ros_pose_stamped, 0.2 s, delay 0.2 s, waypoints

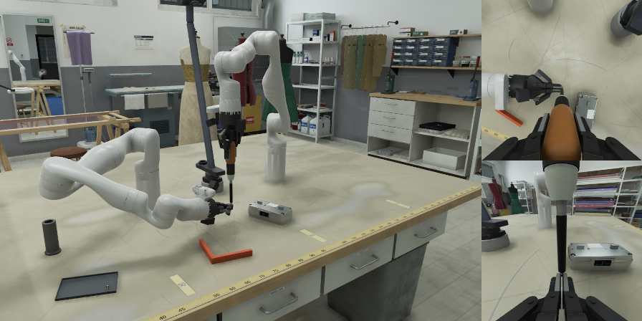R 334 -142 62, -29 92 -27, 95 30 0, 2. L 328 -121 266, 0 0 -100, -41 91 0, 36. Camera 1424 -866 599, -78 56 -27, 58 81 0
right_pose: {position: {x: 0.3344, y: -0.1417, z: 0.0624}, orientation: {x: -0.471, y: -0.642, z: -0.356, w: 0.489}}
right_gripper: {position: 0.0017}
left_pose: {position: {x: 0.3278, y: -0.1215, z: 0.2656}, orientation: {x: 0.211, y: -0.977, z: -0.002, w: 0.001}}
left_gripper: {position: 0.0359}

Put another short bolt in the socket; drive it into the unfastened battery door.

right_pose: {position: {x: 0.3344, y: -0.1417, z: 0.0627}, orientation: {x: -0.472, y: -0.641, z: -0.357, w: 0.488}}
right_gripper: {position: 0.0000}
left_pose: {position: {x: 0.3289, y: -0.1216, z: 0.2663}, orientation: {x: 0.350, y: -0.937, z: -0.002, w: 0.001}}
left_gripper: {position: 0.0197}
